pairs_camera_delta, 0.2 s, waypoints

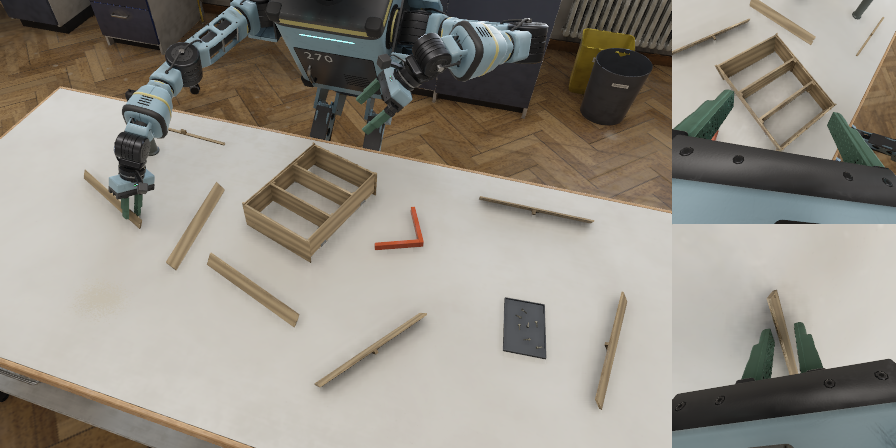R -580 -33 1477, -22 81 54, -65 29 -70, 25. L 71 -271 1271, -69 52 50, -9 -75 65, 110. Base. Camera 1107, -2 -66 -75

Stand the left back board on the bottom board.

R: position x=+0 y=+0 z=+0 rotation rx=+0.0 ry=+0.0 rz=+0.0 grip=-15 | base forward=+0 left=+0 turn_left=+0.0
